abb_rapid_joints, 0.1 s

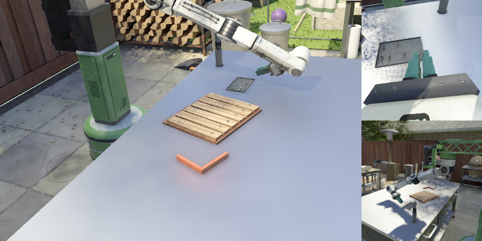R joints 6 69 -126 23 -38 116 -163, 759 138 814, -88 15 -46, 11 99 12, 11. Torso joints 406. Base. Camera 1254 -1514 1559, -44 75 -50, 89 45 -10
MoveAbsJ [5.5,69.4,-126.0,22.7,-38.4,115.6,-163.4], vmax, fine, tool0;
g_MoveTo 11.1;
Set_torso [406.2];
Set_base [0.0,0.0,0.0];

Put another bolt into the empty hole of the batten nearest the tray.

MoveAbsJ [6.9,69.8,-125.7,25.6,-38.8,114.3,-162.4], vmax, fine, tool0;
